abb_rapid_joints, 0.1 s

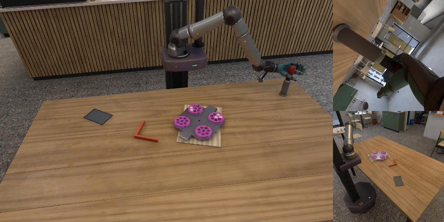R joints -57 62 13 86 -17 -47 -89, 345 672 154, 75 64 -14, -65 76 -5, 96, tips 15 -12 123, 21 103 125, 4 106 125, -12 107 122, -28 104 102. Torso joints 674. Base. Camera 1455 -187 877, -78 5 -62, 10 99 -4
MoveAbsJ [-56.5,61.6,13.2,86.4,-17.5,-47.2,-89.0], vmax, fine, tool0;
g_MoveTo 96.0;
Set_thumb [15.1,-12.2,123.0];
Set_index [21.0,103.4,125.0];
Set_middle [4.1,106.2,125.2];
Set_ring [-12.4,106.9,121.7];
Set_little [-28.1,104.2,102.3];
Set_torso [673.8];
Set_base [0.0,0.0,0.0];

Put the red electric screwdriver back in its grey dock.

MoveAbsJ [-57.5,59.1,13.2,92.5,-14.8,-50.8,-91.1], vmax, fine, tool0;
Set_thumb [14.7,-12.5,123.0];
Set_index [21.2,106.0,124.0];
Set_middle [4.2,106.4,125.2];
Set_ring [-12.1,106.8,121.9];
Set_little [-27.9,104.0,102.7];
